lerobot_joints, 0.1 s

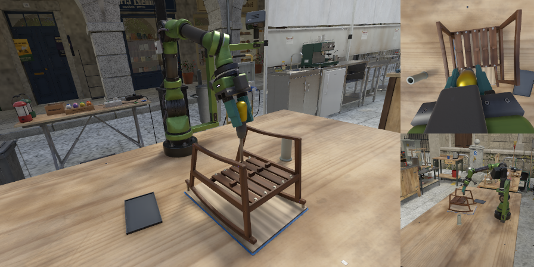R joints 15 6 19 104 -14 58 -23, 436 32 242, 36 7 -93, 19 -98 0, 39. Camera 871 -317 416, -84 41 -35, 47 88 -9
{"j1.pos": 15.2, "j2.pos": 5.7, "j3.pos": 19.2, "j4.pos": 104.0, "j5.pos": -14.1, "j6.pos": 57.7, "j7.pos": -23.3, "grip.pos": 41}

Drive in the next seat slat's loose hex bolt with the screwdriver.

{"j1.pos": 15.2, "j2.pos": 5.9, "j3.pos": 19.2, "j4.pos": 104.7, "j5.pos": -13.8, "j6.pos": 56.6, "j7.pos": -23.0, "grip.pos": 31}
